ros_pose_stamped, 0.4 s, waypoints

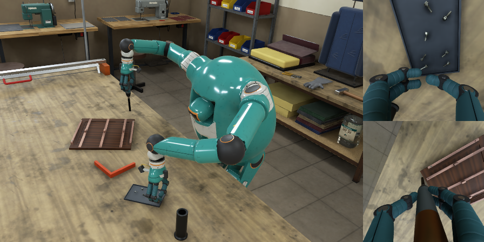R 271 -500 198, 0 1 -100, 83 56 0, 19, tips 0 -18 143, 12 17 145, -12 19 146. L 457 182 20, 1 14 -99, -88 -47 -8, 7, tips 0 13 129, 12 -11 130, -12 -11 130. Base. Camera 951 1044 890, -49 -73 -47, -84 54 5
right_pose: {position: {x: 0.2713, y: -0.5004, z: 0.1978}, orientation: {x: -0.466, y: -0.885, z: -0.002, w: 0.001}}
right_gripper: {position: 0.0190}
right_thumb: {thumb_x: 0.0000, thumb_y: -0.0183, thumb_z: 0.1435}
right_index: {index_x: 0.0115, index_y: 0.0168, index_z: 0.1453}
right_middle: {middle_x: -0.0115, middle_y: 0.0189, middle_z: 0.1456}
left_pose: {position: {x: 0.4571, y: 0.1818, z: 0.0200}, orientation: {x: -0.857, y: 0.509, z: 0.031, w: 0.066}}
left_gripper: {position: 0.0069}
left_thumb: {thumb_x: 0.0000, thumb_y: 0.0127, thumb_z: 0.1294}
left_index: {index_x: 0.0115, index_y: -0.0113, index_z: 0.1303}
left_middle: {middle_x: -0.0115, middle_y: -0.0112, middle_z: 0.1303}
base: {forward: 0.0000, left: 0.0000, turn_left: 0.000}

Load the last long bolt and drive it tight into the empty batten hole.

right_pose: {position: {x: 0.2713, y: -0.5003, z: 0.1987}, orientation: {x: -0.466, y: -0.885, z: -0.002, w: 0.001}}
right_gripper: {position: 0.0045}
right_thumb: {thumb_x: 0.0000, thumb_y: 0.0093, thumb_z: 0.1288}
right_index: {index_x: 0.0115, index_y: -0.0045, index_z: 0.1362}
right_middle: {middle_x: -0.0115, middle_y: -0.0053, middle_z: 0.1347}
left_pose: {position: {x: 0.4609, y: 0.1796, z: 0.0083}, orientation: {x: -0.857, y: 0.509, z: 0.030, w: 0.066}}
left_gripper: {position: 0.0066}
left_thumb: {thumb_x: 0.0000, thumb_y: 0.0128, thumb_z: 0.1293}
left_index: {index_x: 0.0115, index_y: -0.0114, index_z: 0.1302}
left_middle: {middle_x: -0.0115, middle_y: -0.0113, middle_z: 0.1302}
base: {forward: 0.0000, left: -0.0002, turn_left: 0.000}
